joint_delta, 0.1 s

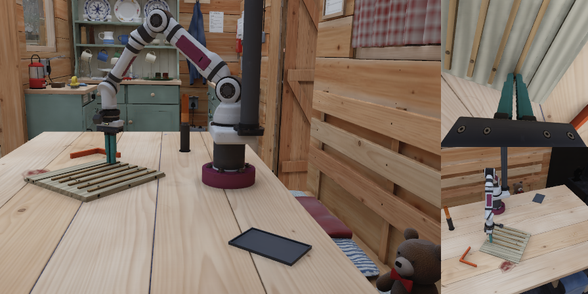R joints 22 43 102 -11 40 83, 385 -154 794, 0 0 -100, 91 -42 0, 5. Camera 188 1221 1149, -13 -97 -22, -99 12 2

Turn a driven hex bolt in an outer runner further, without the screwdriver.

R500511499503488500495
